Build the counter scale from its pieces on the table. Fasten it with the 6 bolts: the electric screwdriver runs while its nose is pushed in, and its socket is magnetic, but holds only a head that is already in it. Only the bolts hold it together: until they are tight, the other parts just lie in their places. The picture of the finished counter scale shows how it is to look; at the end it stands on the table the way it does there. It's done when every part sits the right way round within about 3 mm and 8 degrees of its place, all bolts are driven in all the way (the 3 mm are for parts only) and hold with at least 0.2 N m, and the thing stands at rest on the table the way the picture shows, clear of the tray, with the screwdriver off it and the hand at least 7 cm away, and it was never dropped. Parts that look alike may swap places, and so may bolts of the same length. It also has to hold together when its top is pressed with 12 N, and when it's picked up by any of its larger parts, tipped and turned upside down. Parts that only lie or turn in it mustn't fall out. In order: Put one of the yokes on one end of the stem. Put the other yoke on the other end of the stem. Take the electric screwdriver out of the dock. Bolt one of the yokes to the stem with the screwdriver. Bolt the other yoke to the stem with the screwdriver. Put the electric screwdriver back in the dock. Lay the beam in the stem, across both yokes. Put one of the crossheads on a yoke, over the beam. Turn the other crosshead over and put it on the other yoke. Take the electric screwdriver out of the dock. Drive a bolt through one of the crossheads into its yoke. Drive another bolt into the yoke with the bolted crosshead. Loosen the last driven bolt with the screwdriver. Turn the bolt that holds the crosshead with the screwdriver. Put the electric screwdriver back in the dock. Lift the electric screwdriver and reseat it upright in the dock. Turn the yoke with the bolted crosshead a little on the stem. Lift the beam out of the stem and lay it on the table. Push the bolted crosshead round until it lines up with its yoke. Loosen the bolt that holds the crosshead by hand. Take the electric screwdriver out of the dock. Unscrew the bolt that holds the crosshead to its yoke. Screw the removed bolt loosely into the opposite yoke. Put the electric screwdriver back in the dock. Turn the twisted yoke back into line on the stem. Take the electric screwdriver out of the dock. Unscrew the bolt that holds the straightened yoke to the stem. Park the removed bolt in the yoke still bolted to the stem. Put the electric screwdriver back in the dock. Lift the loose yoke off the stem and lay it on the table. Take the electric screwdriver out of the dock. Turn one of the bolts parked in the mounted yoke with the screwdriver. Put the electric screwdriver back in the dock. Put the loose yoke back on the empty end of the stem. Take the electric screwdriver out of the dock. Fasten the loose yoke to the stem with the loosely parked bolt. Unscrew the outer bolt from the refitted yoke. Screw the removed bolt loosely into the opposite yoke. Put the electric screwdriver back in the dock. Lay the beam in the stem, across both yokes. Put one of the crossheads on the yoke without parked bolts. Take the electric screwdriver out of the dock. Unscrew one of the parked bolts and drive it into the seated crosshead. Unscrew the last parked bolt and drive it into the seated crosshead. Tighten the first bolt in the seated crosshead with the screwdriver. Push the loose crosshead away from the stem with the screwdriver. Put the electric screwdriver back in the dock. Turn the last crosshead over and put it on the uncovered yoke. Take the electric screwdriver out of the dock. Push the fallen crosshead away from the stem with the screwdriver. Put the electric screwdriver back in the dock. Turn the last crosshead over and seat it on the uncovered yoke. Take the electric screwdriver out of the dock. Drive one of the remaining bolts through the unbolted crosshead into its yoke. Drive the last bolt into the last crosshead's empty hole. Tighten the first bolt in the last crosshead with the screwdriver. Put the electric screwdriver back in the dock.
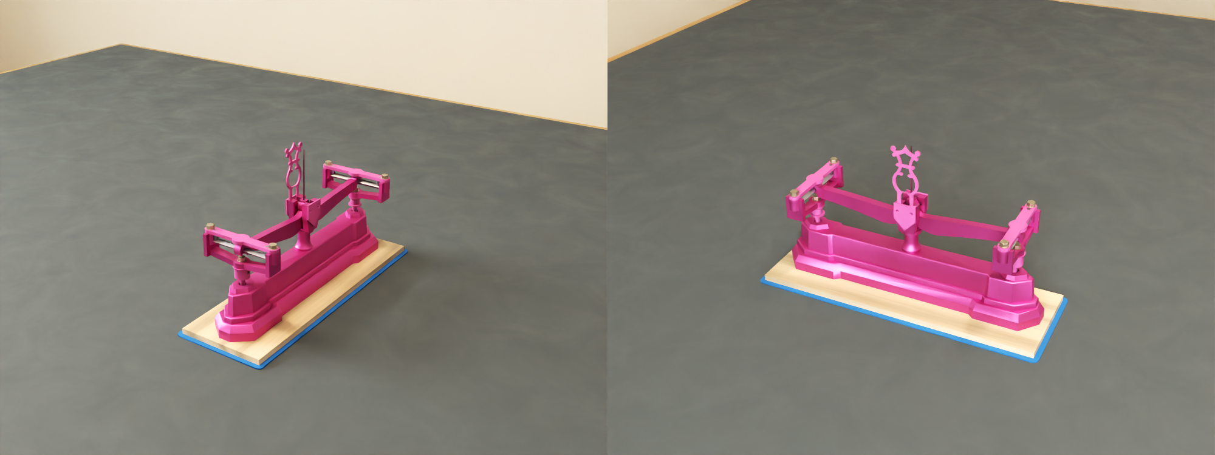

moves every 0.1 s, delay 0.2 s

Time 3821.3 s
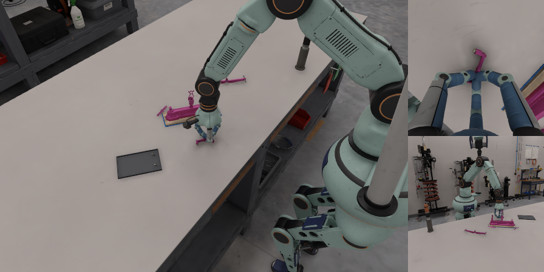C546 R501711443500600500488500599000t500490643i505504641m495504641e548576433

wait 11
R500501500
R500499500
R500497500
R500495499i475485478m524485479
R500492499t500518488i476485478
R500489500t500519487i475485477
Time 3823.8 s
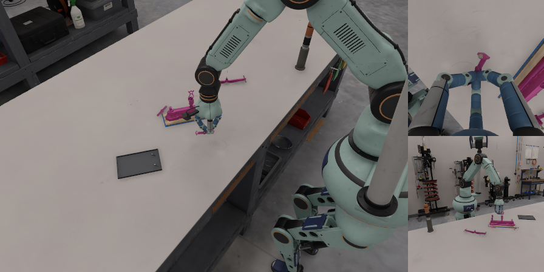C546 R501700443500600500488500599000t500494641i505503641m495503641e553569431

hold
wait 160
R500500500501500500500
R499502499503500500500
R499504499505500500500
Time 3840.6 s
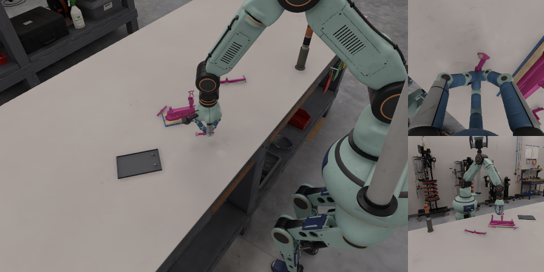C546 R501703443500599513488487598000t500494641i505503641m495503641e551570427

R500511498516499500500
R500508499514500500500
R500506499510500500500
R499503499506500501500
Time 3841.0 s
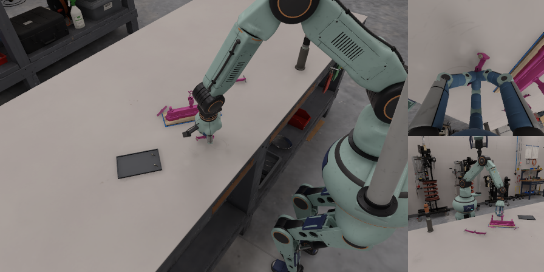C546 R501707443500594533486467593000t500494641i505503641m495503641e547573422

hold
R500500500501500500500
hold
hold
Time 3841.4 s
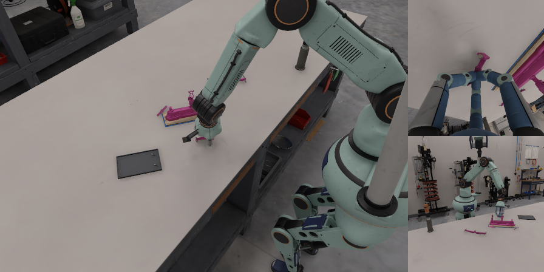C546 R501708443499591541487459590000t500494641i505503641m495503641e545576419

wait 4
R500501500
R501502500
R501502500
R500503500
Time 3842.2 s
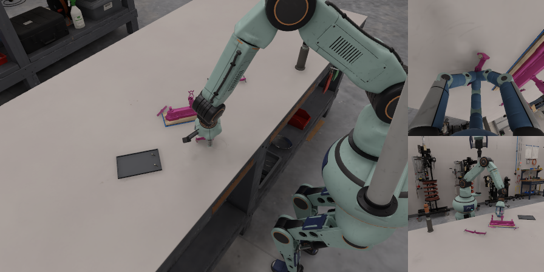C546 R501708443499591541487459590000t500494641i505503641m495503641e545576419

R500503500
R500503500
R500503500
R500503500
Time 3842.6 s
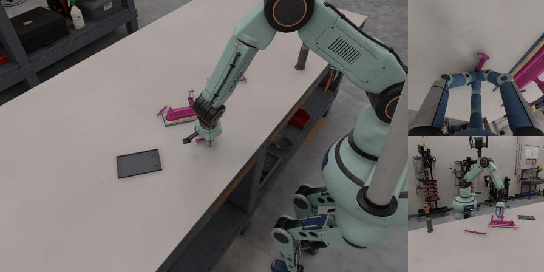C546 R501710443499591541487459590000t500494641i505503641m495503641e544577419

R500503500
R500500500
hold
hold
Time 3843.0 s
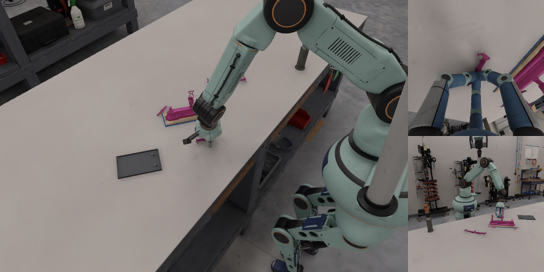C546 R501710443499591541487459590000t500494641i505503641m495503641e544577419

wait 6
Rt500517489i476486479m523486480
R500499500t500516489i477486480m522487481
Rt500513492i481489485m518489486
R500498500t500509494i485491488m514491489
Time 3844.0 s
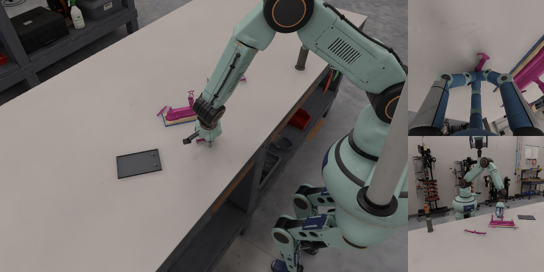C546 R501710443499591541487459590000t500494641i505503642m495503641e544577419

R500497500t500508495i486492490m513492491
Rt500502499i494496496m505497497
R500498500t500491504i507504503m493504503
R499497500t500487505i512507505m488507505
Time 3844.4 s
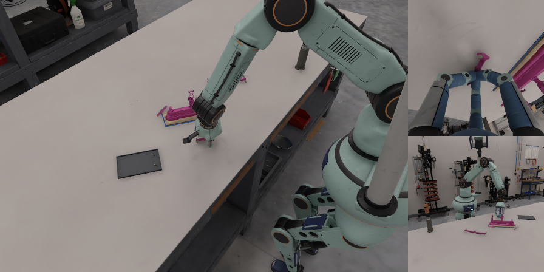C546 R501709443499591541487459590000t500493642i505503642m495503642e544576419

R500497500t500484504i513508504m487508504
R500498500
R500498500t500493500i507504501m493505501
R500497500
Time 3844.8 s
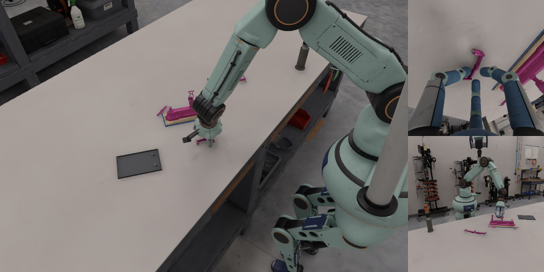C546 R501708443499591541487459590027t500477646i518510646m482510646e545576419

R500496500
R500496500
R500497500m499500500
hold
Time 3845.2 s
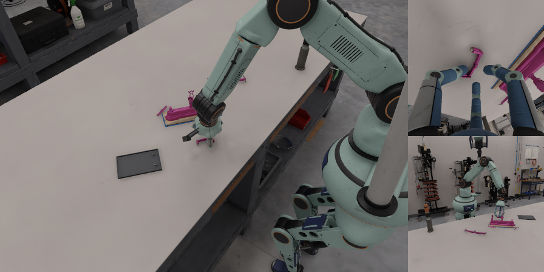C546 R501706443499591541487459590036t500474646i522513647m478513647e546574419

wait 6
R500499500
R500498500
R500497500
R500495500499499500500
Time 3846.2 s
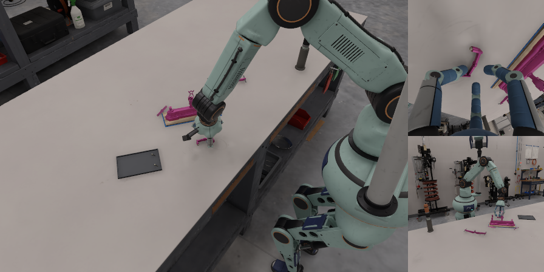C546 R501706443499591541487459590036t500474646i522513647m477513647e546574419

R501494500497499500500
R501494500494500500500
R501495501491501499500
R500496502488500499500
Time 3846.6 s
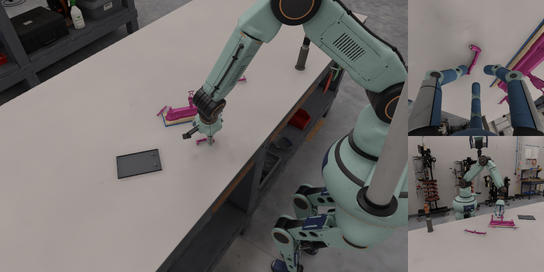C546 R501704443499592539486461591036t500474646i522513647m477513647e548572419

R500496502486500500500
R500497502485500500500
R499497502485500500500
R499497502486500500500
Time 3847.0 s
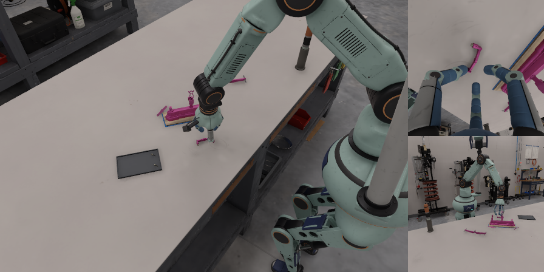C546 R501702443500597523486477596036t500474646i522513647m477513647e551570424

R500498502489500500500
R499499501493500500500
R499499500496500500500
hold
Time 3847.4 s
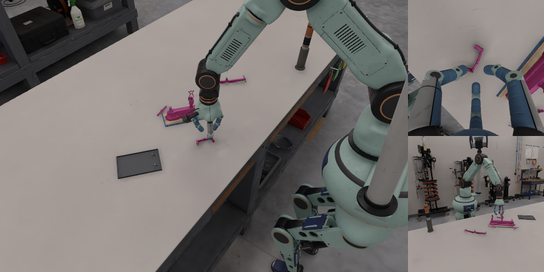C546 R501701443500600503486497599036t500474646i522513647m477513647e553569430

hold
hold
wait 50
R501500500500501500500
R501501500500503500500
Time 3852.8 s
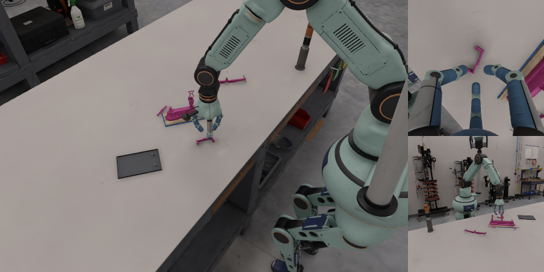C546 R501701443500600500486500599036t500474646i522513647m477513647e553569431

R501501500500506500500t500501500m501499500
R501502501500509500500
R502502501500513500500t500502500i496498499m503498499
R503502500500515500500t500505498i491495496m508496497
